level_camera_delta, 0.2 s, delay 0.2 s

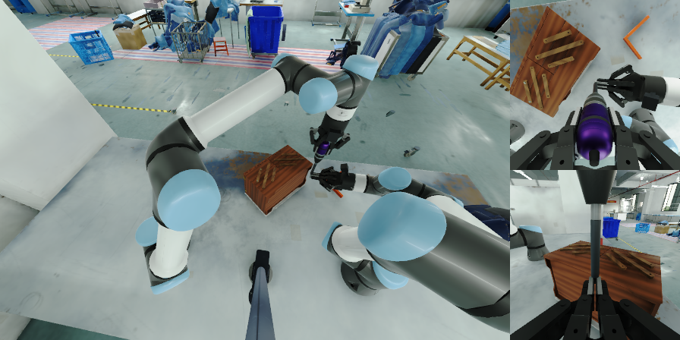R 274 626 438, -94 16 31, 32 0 95, 2. L 253 459 446, -1 100 -1, 97 1 -25, 36. Camera 856, 0 80 60, 100 0 0

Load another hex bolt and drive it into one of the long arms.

R500500500500500500515 L500500500500500500490
